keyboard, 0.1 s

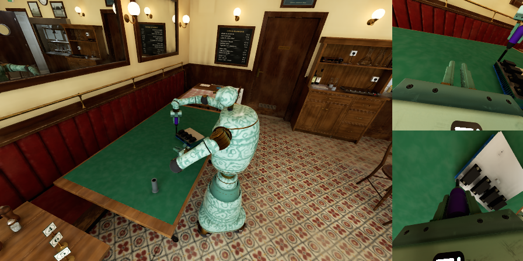R -169 811 1497, 0 100 0, 99 0 14, 37. L -139 873 1129, -79 15 60, 60 0 80, 15. Base. Camera 996, 2 52 86, 100 -4 0

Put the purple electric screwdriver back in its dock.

R> r7 x9
